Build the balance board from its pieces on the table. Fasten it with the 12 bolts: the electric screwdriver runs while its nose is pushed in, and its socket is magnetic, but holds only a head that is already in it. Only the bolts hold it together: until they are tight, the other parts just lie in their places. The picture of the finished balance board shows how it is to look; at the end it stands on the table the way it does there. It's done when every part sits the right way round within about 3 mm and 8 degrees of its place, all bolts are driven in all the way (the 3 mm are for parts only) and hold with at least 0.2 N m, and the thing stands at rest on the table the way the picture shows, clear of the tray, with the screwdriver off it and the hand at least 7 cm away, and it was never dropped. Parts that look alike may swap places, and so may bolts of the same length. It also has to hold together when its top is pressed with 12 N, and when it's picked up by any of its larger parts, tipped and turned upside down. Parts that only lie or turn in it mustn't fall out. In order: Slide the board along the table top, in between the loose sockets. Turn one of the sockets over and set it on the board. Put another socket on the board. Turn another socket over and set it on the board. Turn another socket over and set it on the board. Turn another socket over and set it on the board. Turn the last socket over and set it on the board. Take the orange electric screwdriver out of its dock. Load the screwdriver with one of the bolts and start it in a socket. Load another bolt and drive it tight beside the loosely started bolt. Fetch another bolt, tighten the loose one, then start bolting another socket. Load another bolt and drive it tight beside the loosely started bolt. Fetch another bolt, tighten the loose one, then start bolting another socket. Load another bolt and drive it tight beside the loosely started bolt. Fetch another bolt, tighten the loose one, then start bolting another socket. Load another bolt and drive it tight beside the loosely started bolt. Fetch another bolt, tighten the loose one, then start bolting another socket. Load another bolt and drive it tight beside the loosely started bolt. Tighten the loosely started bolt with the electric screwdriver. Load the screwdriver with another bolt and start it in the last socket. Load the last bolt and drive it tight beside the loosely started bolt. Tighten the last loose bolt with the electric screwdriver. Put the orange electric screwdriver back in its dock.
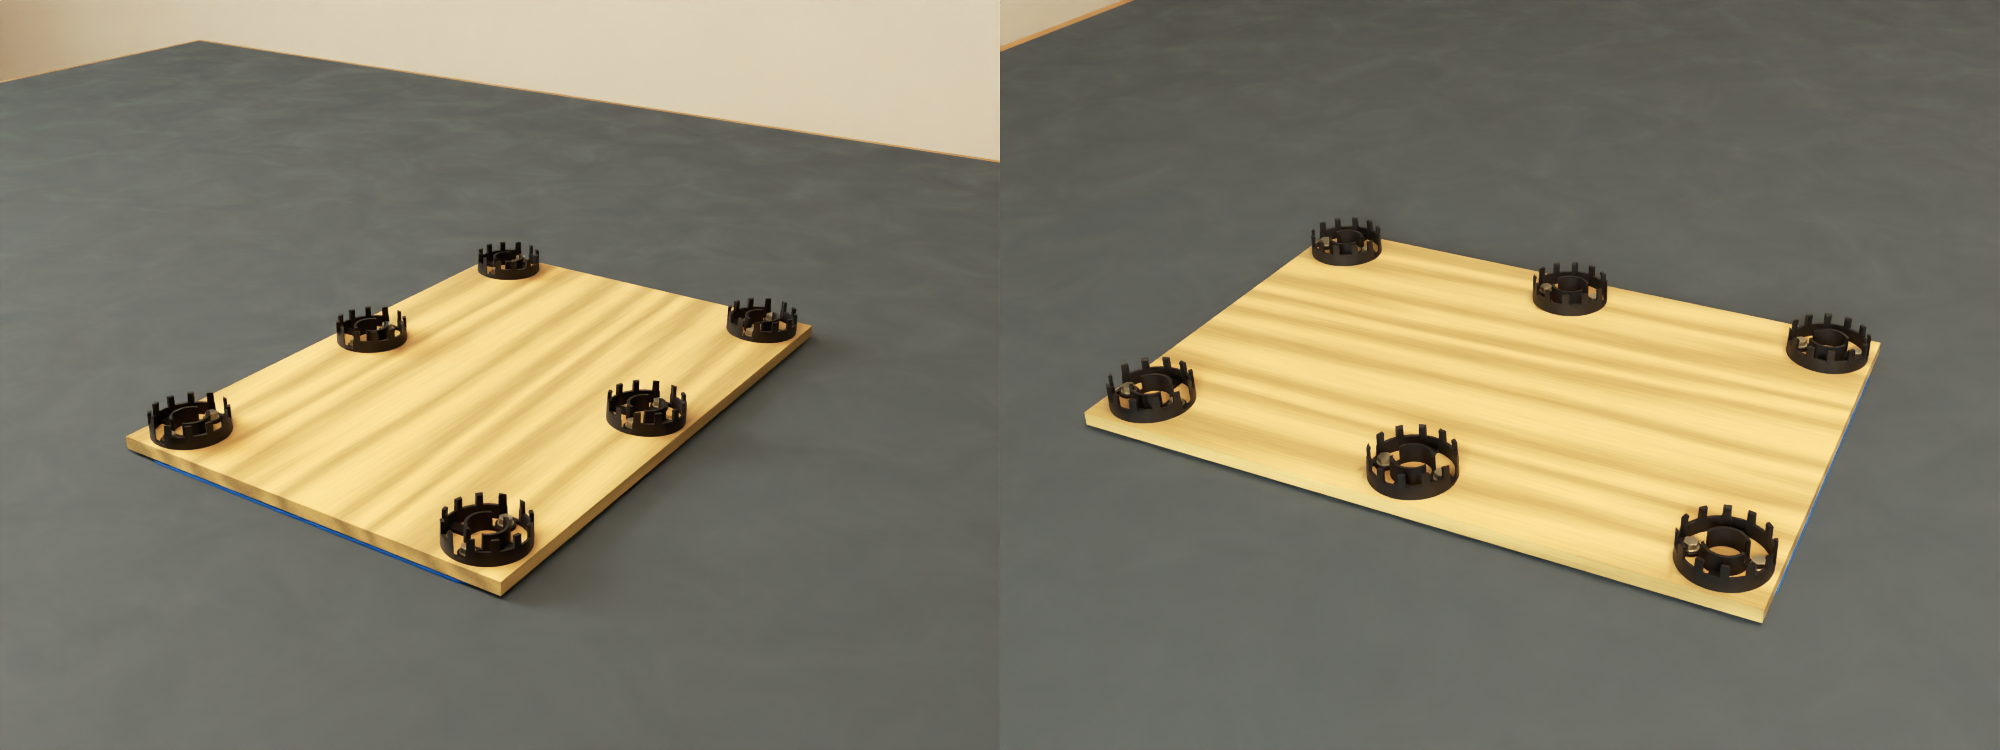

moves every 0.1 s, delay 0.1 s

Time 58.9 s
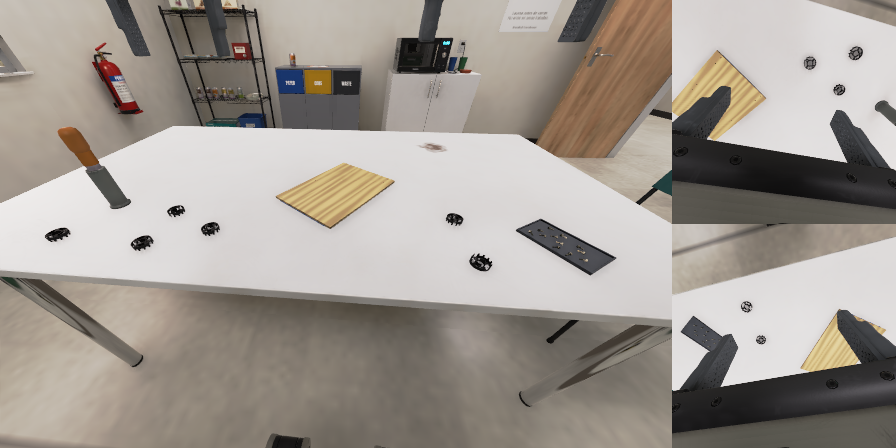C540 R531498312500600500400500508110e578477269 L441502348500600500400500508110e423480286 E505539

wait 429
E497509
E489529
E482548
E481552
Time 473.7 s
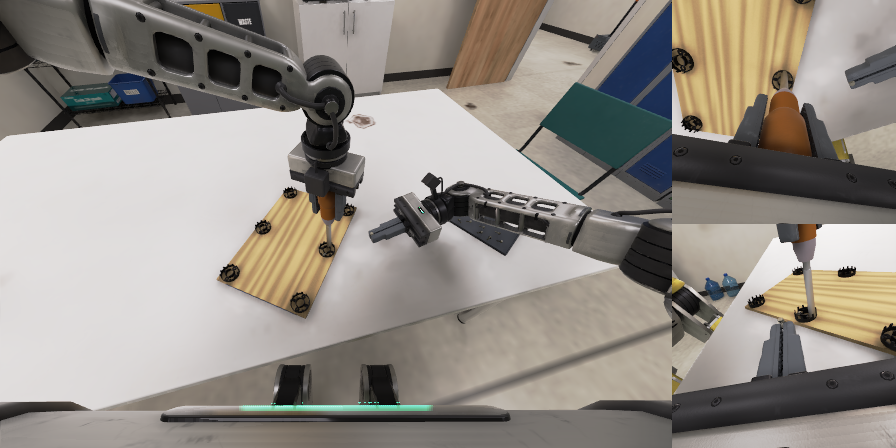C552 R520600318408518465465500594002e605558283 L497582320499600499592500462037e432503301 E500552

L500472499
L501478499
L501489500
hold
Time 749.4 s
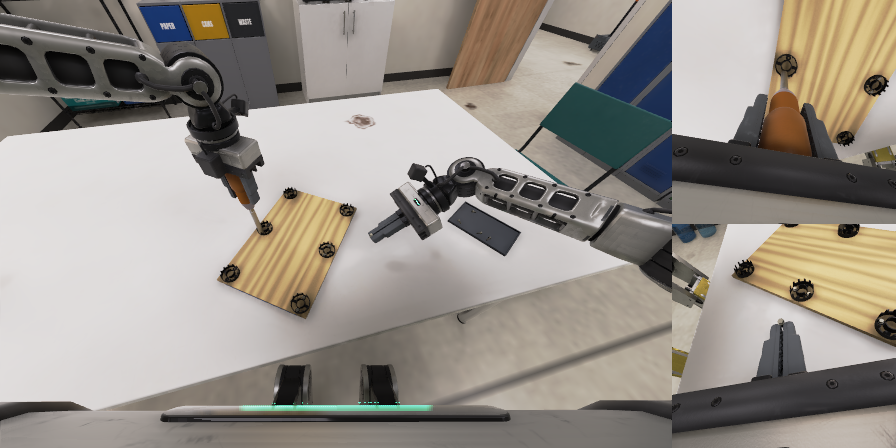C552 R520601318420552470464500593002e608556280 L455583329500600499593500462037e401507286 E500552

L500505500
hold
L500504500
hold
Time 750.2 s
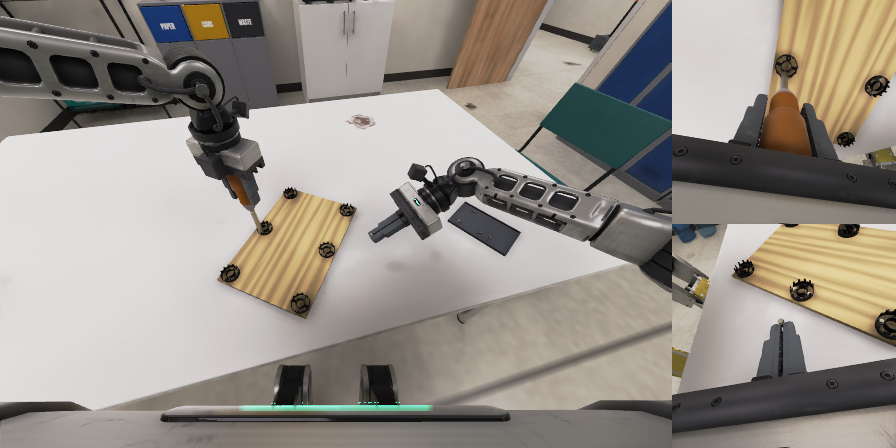C552 R520601318420552470464500593002e608556280 L455583329500600499593500462037e401507287 E500552

L500499499
hold
L499491500
L499467500e499484493
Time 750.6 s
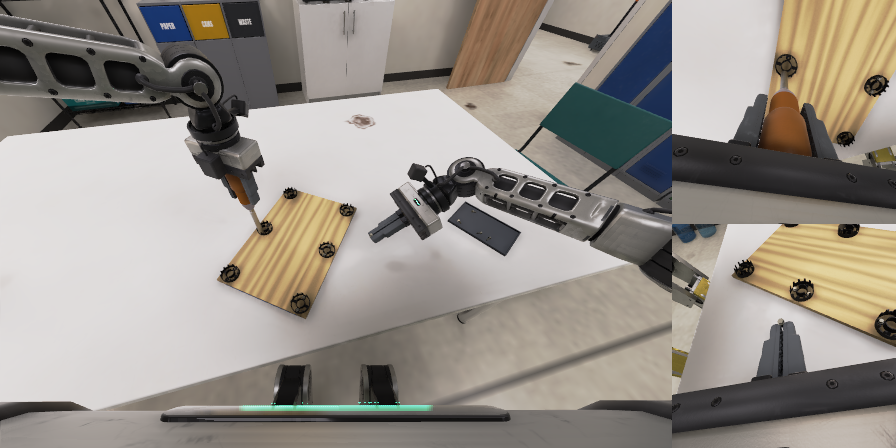C552 R520601318420552470464500593002e608557280 L455582329500600500593500462037e400507286 E500552

L499453500
L500468499
L500489500
hold
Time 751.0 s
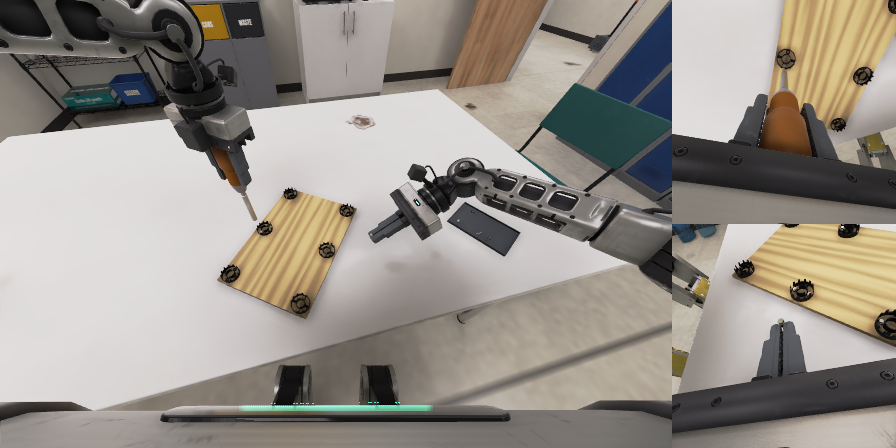C552 R520601318420552470464500593002e608557280 L454569329500600499593500462037e400502284 E500552

hold
hold
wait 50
L504497499500501500500
L510495498500503500500
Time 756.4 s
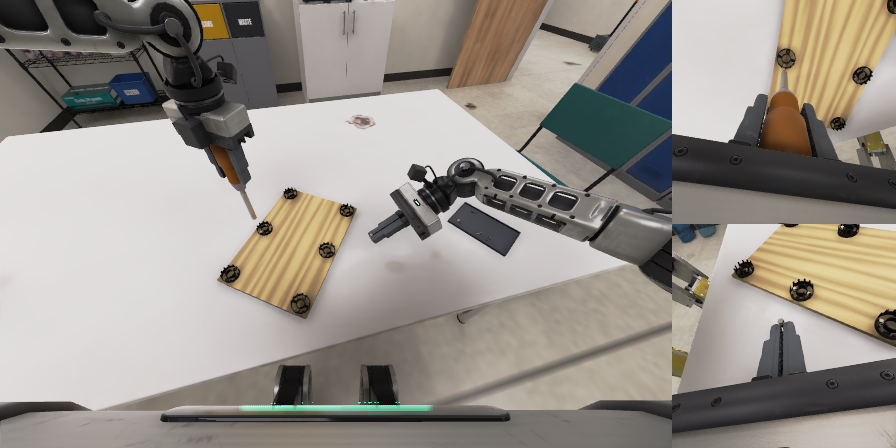C552 R520601318420552470464500593002e608557280 L454569329500600499593499462037e400501284 E500552

L518493497500506500500
L528490496500509500500
L537489494500511500500
L545489493500514500500
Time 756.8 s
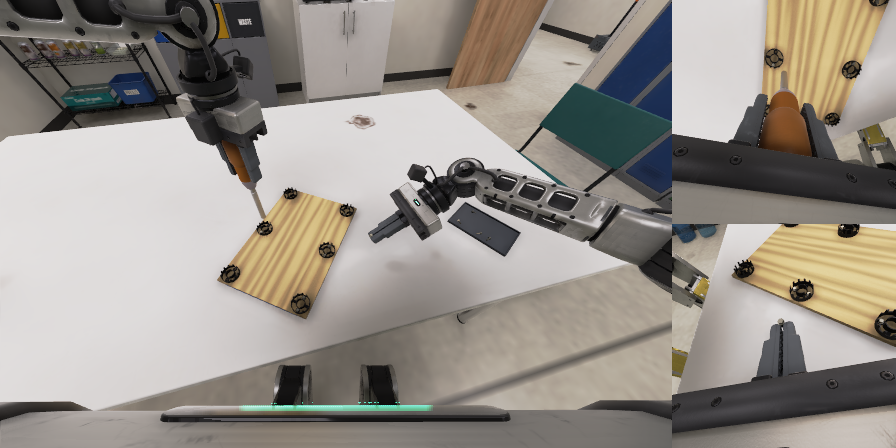C552 R520601318420552470464500593002e608557280 L462566328500600499589500454037e405500286 E500552

L549489492500516500500e535490516
L551491490500516500500
L552493489501515499500
L552495490500515499500
